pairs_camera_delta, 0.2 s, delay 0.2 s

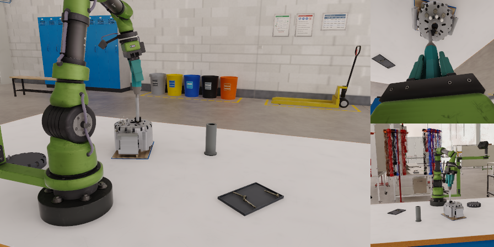R -168 -164 1005, 19 93 32, -34 -24 91, 36. Camera 383, 1 -97 -26

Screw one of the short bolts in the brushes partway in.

position x=+0 y=-2 z=+2 rotation rx=+0.2 ry=+0.0 rz=+0.1 grip=-10
